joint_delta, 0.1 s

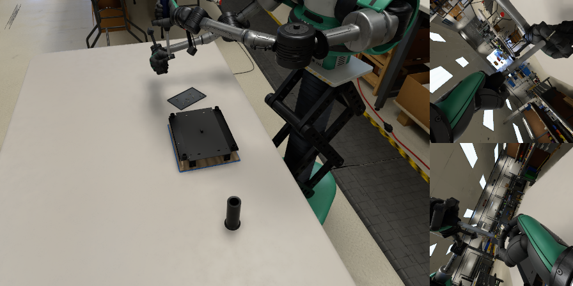R joints 32 31 -4 44 132 -98 1, 484 -278 234, -39 86 32, 91 42 -2, 0, tips 18 41 106, 19 53 108, 6 45 62, -10 43 56, -22 42 51. L joints 89 -2 -92 70 -56 6 48, 537 -319 389, 78 -62 -6, 62 77 13, 0, tips 35 -64 103, 20 -38 68, 6 -37 68, -9 -33 63, -22 -31 61. Torso joints 310. Base. Camera 865 750 819, -36 -64 -68, -88 48 1

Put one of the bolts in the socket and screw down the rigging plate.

R499500500501500500500500t499505497i501495496m500500500r500500500l501499500 L504500497500502501504500t500499499i500493491m499491490r499490488l500492488 B500500500
